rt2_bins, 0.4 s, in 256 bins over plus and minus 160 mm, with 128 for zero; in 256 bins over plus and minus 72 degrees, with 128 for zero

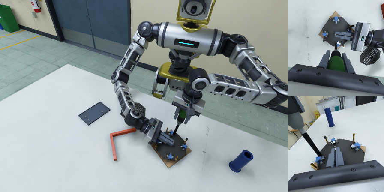R 465 46 36, 5 93 -37, 100 -5 1, 2. L 414 61 155, 2 -7 -100, -17 -98 7, 36. Base. Camera 856 24 658, -70 -21 -68, -32 95 4

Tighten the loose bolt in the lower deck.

0 128 128 128 128 128 128 243 128 128 127 128 128 128 194 128 128 128
